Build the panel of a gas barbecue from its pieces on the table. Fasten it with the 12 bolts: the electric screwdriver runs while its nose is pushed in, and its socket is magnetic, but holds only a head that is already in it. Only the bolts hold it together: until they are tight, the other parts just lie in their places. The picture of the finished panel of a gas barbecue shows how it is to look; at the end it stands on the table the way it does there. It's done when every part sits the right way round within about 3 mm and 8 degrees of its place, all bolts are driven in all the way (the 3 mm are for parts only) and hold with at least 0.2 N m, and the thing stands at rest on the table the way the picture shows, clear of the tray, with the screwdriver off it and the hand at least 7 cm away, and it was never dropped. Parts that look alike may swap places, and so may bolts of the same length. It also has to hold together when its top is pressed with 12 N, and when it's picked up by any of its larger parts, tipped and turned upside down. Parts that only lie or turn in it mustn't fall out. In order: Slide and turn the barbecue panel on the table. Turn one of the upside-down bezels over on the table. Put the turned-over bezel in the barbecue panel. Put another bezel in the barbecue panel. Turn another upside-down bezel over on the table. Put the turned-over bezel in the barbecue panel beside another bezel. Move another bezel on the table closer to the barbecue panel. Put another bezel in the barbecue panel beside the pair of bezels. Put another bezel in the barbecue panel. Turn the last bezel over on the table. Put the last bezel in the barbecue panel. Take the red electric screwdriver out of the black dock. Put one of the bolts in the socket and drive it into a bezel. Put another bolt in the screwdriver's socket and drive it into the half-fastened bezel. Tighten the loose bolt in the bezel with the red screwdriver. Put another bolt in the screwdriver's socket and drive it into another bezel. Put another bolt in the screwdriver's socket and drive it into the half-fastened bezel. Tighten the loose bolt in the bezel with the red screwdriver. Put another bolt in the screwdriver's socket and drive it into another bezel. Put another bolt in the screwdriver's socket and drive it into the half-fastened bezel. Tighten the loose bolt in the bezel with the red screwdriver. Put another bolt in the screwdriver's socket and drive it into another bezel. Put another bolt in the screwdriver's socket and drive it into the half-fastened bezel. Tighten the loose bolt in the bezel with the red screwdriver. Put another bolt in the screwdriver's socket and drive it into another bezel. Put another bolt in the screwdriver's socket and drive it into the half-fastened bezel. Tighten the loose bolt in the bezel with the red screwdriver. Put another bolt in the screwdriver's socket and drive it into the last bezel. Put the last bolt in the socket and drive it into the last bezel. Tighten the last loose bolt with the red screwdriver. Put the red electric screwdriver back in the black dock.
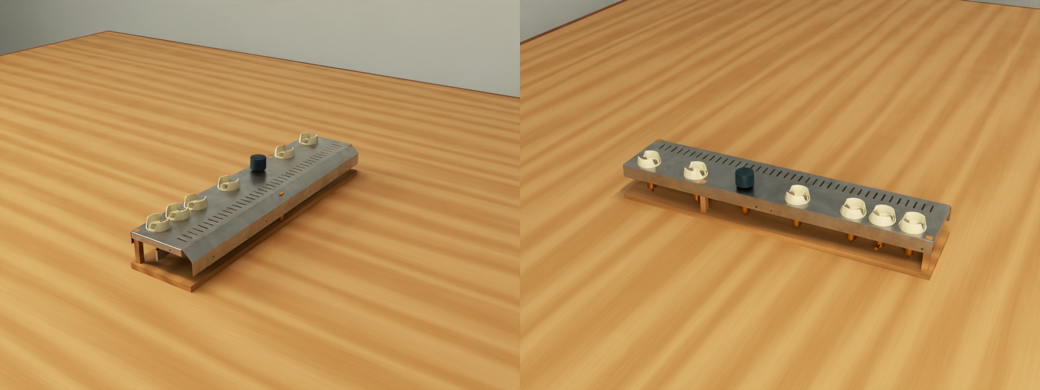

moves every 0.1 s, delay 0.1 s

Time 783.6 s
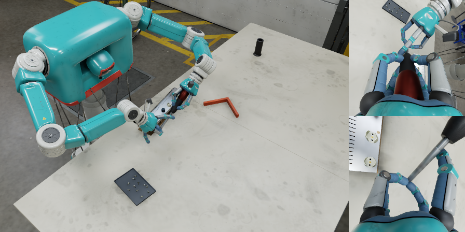C544 R489753488554579529546501411000t500495609i575500622m500506610r424500622e400709434 L506733504443563448438425477022t500518620i517500620m500483619r482500620e526710603

L499499500485517486500i473507481r527507482
L498499499488513489500i473507481r527507481
Li473507481r527507481
Rm500488490 L498499500499501499500i473507481r527507482
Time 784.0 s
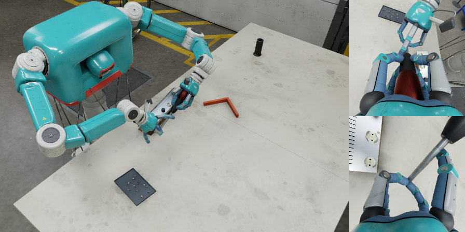C544 R489753488554579529546501411000t500495609i575500622m500506610r424500622e400709434 L506733504442563448426432500022t500518620i517500620m500483619r482500620e525711602

Rt500506496 Li473507481r527507482
Li473507481r527507482
Li473507481r527507482
Rm500488489 Li473507481r527507482
L500497501i473507481r527507482
L501495503i473507481r527507482
